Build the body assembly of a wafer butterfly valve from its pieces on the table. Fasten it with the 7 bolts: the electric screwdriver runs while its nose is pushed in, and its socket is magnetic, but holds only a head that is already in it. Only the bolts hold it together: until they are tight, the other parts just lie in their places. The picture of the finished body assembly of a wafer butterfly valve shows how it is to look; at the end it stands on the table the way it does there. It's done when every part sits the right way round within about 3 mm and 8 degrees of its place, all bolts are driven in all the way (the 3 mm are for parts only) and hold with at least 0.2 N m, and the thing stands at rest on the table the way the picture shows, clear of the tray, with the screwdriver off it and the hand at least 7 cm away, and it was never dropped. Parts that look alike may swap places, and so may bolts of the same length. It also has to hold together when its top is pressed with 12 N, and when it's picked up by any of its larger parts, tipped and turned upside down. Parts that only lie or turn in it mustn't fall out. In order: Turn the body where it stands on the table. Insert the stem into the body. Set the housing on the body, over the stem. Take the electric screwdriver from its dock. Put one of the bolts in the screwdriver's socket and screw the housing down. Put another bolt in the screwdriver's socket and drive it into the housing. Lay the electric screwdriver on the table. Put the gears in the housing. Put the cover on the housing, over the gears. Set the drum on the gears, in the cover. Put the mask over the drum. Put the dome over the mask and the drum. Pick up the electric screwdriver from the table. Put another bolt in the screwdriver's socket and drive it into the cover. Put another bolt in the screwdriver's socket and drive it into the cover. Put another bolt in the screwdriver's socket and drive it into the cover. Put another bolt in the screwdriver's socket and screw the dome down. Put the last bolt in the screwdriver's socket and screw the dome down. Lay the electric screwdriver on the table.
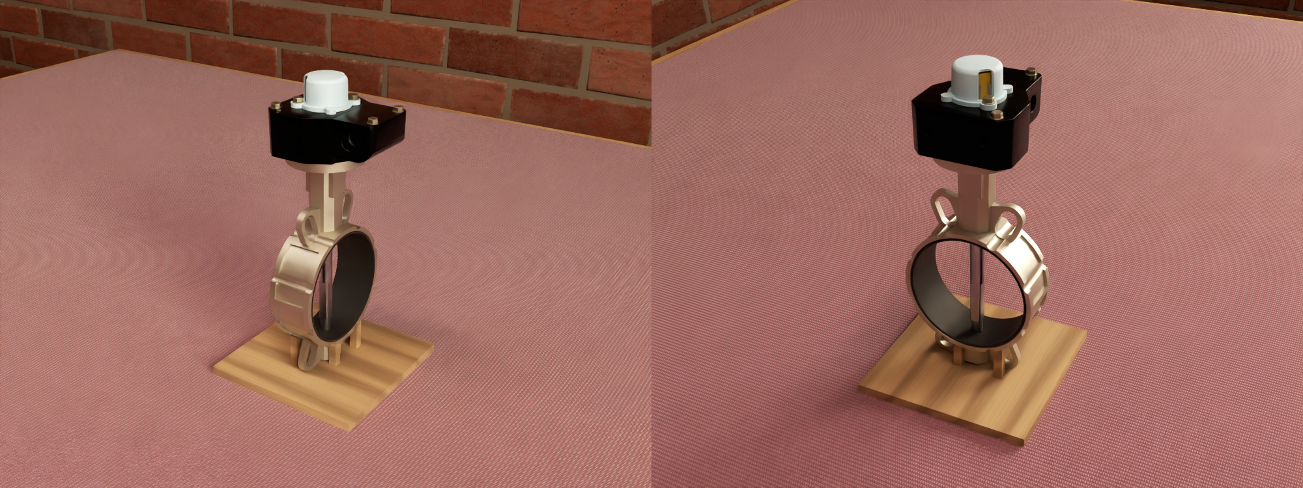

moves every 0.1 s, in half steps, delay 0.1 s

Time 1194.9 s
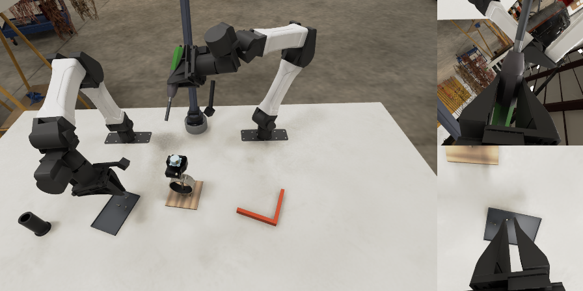C549 R424648338526595484512481403013 L462590397407522529465424446030

R425542503509558527500
R426546505506554526500
R429550505506552526500
R439562504506542522500
R453576500507532519500
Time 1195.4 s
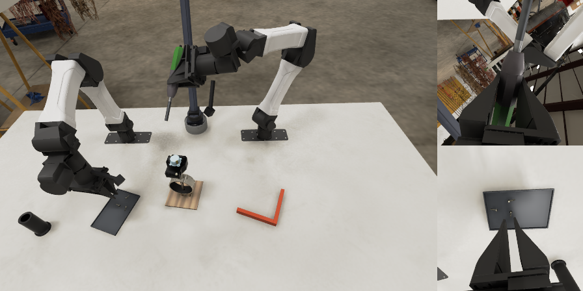C549 R413656340508599489487490401013 L463590397407522529465424446030

R467578499505522513500
R476576498
R483568499503510505500
R486556499502508503500
R489540497
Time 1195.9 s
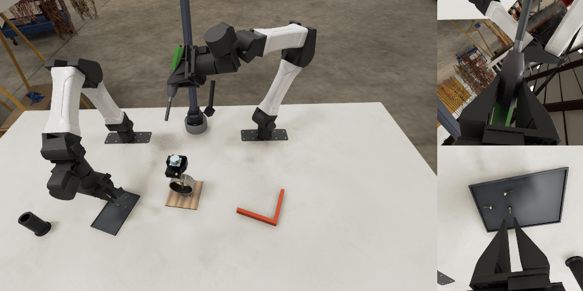C549 R409667342500600493477493403013 L462590397407522529465424446030

R490528494501506502500
R494516494500504500500
R500502496500500500500
R501498497497500499500
R501496497
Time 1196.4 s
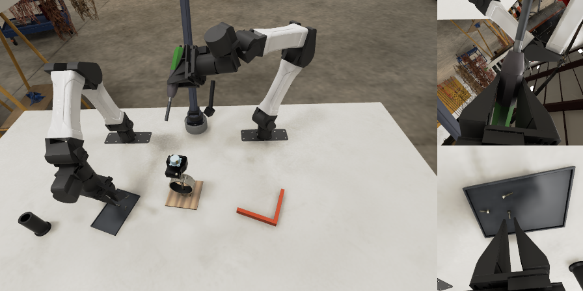C549 R409670342500600493476493403013 L463590397407522529465424446030

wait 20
R500506500500498500500
R501518502502496499500
R495526503503496501500
R486530504502498503500
R484534505503500505500
R487536505505500504500
R489534504
R490532503
